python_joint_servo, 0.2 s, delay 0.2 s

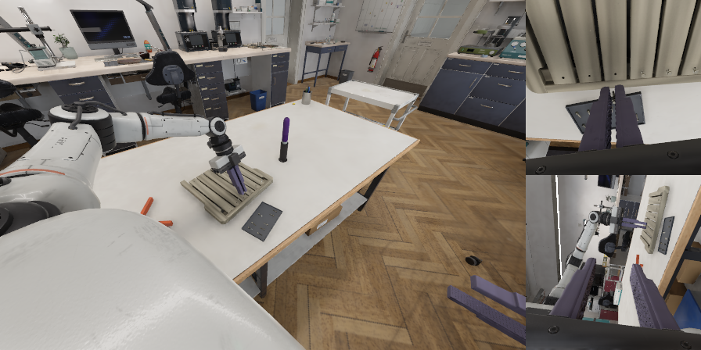R joints 55 65 -80 85 -4 71 -26, 433 -177 980, 0 100 0, 1 0 -100, 46. L joints 84 71 -103 81 114 -68 -86, 453 407 835, 1 -37 -93, 100 5 -1, 6. Torso joints 365. Base. Head 38 42. Camera 135 52 1341, 58 46 -67, 62 -78 0
right.servo_j([0.953, 1.140, -1.405, 1.481, -0.074, 1.237, -0.449])
right.gripper.move(0.046)
left.servo_j([1.463, 1.243, -1.800, 1.405, 1.991, -1.194, -1.496])
left.gripper.move(0.006)
torso.move(0.365)
base.move(0.000, 0.000, 0.000)
head.move(0.670, 0.736)

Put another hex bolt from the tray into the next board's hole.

right.servo_j([0.953, 1.142, -1.401, 1.485, -0.075, 1.236, -0.443])
left.servo_j([1.383, 1.204, -1.798, 1.154, 2.277, -1.250, -1.806])
torso.move(0.363)
base.move(0.000, 0.000, 0.001)
head.move(0.673, 0.736)
